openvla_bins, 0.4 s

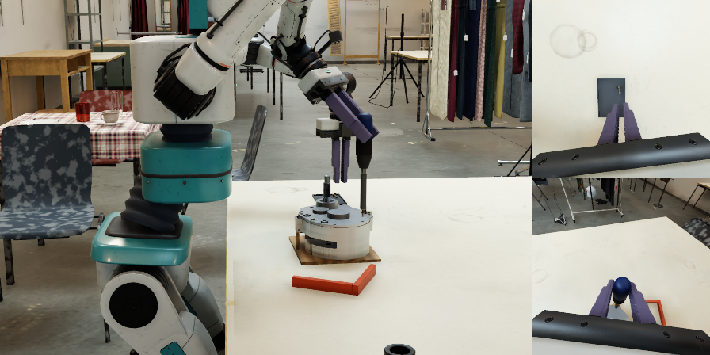R 209 -90 1598, 63 76 -18, -47 19 -86, 34. L 204 2 2133, 0 98 21, 97 -5 24, 11. Base. Camera 519, -1 -98 -21

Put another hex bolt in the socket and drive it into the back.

129 134 128 128 128 128 48 128 128 128 128 128 128 21 128 128 128
